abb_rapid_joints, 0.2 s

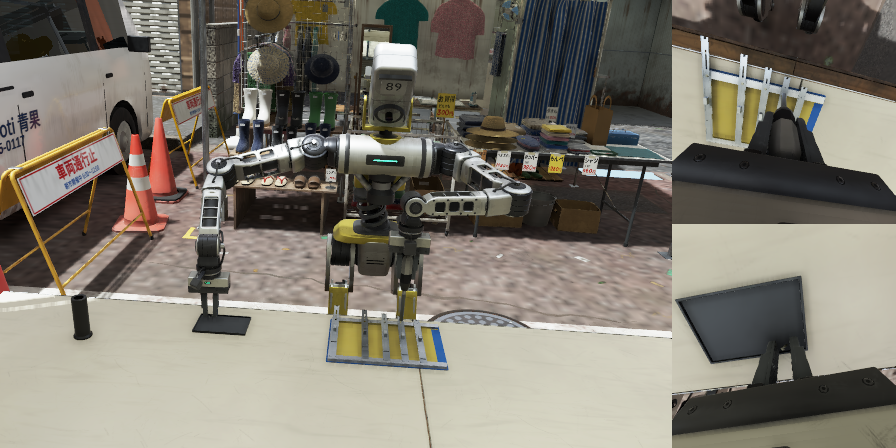R joints 47 74 -74 81 -98 63 5, 379 -489 782, -1 0 -100, 4 -100 0, 17. L joints 82 29 -91 112 -98 88 -98, 367 63 930, -1 0 -100, 3 100 0, 30. Torso joints 438. Base. Camera 1835 -142 1608, -94 0 -34, -2 100 5
T_ROB_R: MoveAbsJ [46.9,73.8,-74.5,81.1,-98.0,62.8,5.3], vmax, fine, tool0;
T_ROB_R: g_MoveTo 17.4;
T_ROB_L: MoveAbsJ [81.7,28.6,-91.3,112.1,-98.3,87.9,-98.0], vmax, fine, tool0;
T_ROB_L: g_MoveTo 29.8;
Set_torso [437.9];
Set_base [0.0,0.0,0.0];

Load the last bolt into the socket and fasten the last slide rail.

T_ROB_R: MoveAbsJ [46.6,73.5,-74.6,80.7,-98.0,62.5,5.2], vmax, fine, tool0;
T_ROB_L: MoveAbsJ [81.8,28.6,-91.3,112.2,-98.2,88.0,-98.0], vmax, fine, tool0;
T_ROB_L: g_MoveTo 0.0;
